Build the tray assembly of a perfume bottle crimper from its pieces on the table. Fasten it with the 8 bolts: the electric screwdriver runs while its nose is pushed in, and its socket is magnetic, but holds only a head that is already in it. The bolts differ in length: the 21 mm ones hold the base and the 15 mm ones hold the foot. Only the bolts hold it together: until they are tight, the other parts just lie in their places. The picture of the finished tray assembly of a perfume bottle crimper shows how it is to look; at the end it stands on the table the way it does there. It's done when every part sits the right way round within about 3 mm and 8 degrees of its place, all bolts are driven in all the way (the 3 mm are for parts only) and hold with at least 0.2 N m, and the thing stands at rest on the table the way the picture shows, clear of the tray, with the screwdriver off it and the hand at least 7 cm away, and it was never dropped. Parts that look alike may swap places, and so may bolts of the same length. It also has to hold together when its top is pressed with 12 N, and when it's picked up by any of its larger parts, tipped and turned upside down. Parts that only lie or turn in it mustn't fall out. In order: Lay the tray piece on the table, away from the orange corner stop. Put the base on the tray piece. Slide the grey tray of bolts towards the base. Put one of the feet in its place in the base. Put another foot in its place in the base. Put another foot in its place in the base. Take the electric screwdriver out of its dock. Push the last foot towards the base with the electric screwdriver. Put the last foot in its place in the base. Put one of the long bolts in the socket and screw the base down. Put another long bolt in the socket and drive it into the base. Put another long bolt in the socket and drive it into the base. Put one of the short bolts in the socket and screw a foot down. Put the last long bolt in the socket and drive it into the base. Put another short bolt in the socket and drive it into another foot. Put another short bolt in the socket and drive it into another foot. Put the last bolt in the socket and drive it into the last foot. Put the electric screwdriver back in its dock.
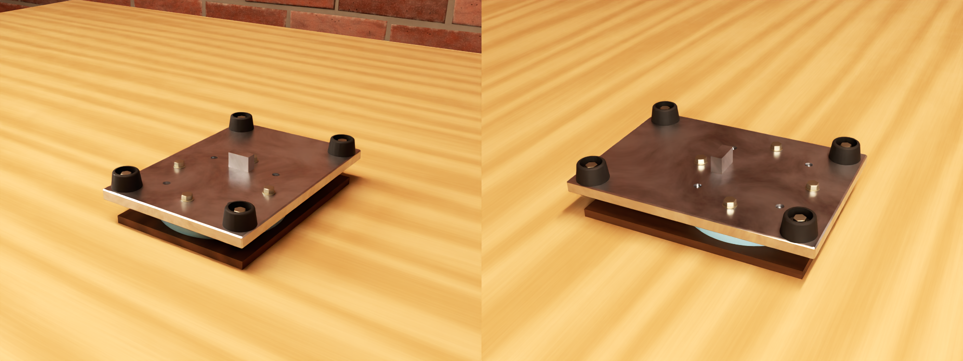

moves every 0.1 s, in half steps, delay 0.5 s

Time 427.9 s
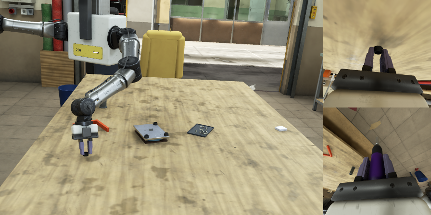C519 R289572684501600499413501549032e263563753 L436660551513594468592500539019e474590632

L473474584
L476478579
L480482563
L486488542
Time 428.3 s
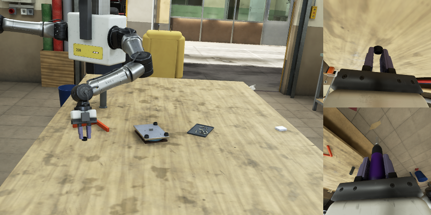C519 R289572684501600499413501549032e263563753 L431651568513594468592500539019e487586634

L490494522
hold
hold
hold
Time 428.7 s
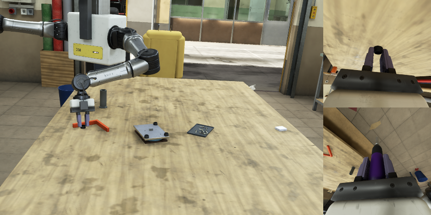C519 R289572684501600499413501549032e262562753 L426646585513594468592500539019e492583635

hold
hold
R500494500 L500496500
R500484500 L500486500e500482500
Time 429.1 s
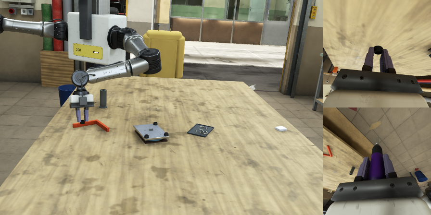C519 R289572684501600499413501549032e262562753 L425645589513594469592500539019e492583636

R500472500 L500472500e500468500
R498466500 L499468498e498464500
R498476500 L498478500
hold
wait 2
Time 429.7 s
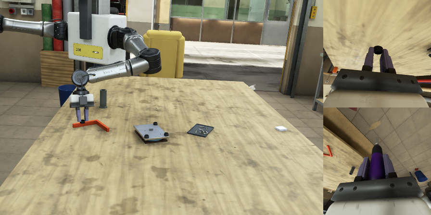C519 R289570684501600499413501549032e262559753 L425643589513594469592500539019e492579635

hold
hold
hold
B499500502
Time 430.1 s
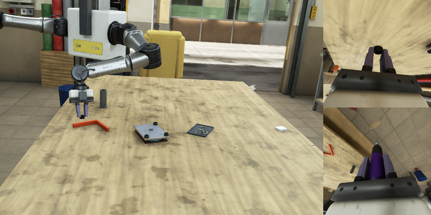C519 R289566684501600499413501549032e262557753 L425639589513594469592500539019e492577635

B498503508
B496508518
B493513529
B491517540
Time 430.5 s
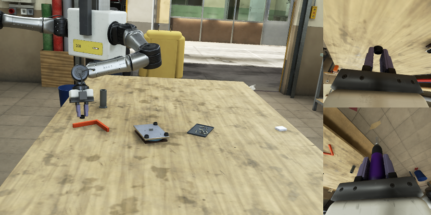C519 R289566684501600499413501549032e262557753 L425639589513594469592500539019e492577635

B489521550
B488526559
B488531565
B488534571
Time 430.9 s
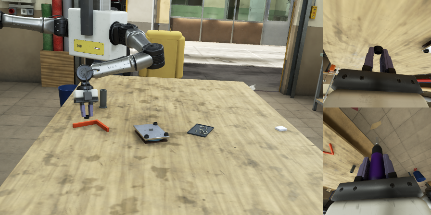C519 R295566678501600499410501544032e266557746 L435639590514594470590500543019e501577640

B488537576
B490540580
R500498502 B493541581
B495541581
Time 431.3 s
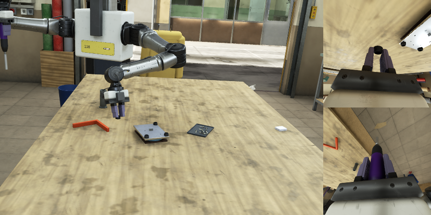C519 R322566661501600500404501529032e282557722 L475639597519594472582500558019e531577656

B497540580
B500539577
B503536572
B504533566
